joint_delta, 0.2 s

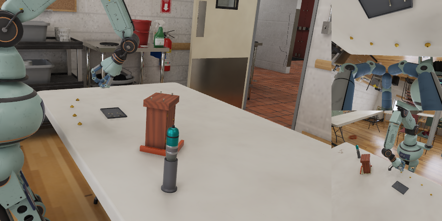R joints 0 40 109 36 58 114, 378 130 165, -38 50 -78, -79 -62 -2, 7, tips 0 -11 133, 10 6 132, -10 6 132. Torso joints 321. Base. Camera -101 -1245 494, 50 81 -29, 86 -51 6

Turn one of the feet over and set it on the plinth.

R446505484464479494501t500500500i500500500m500500500 B500500500
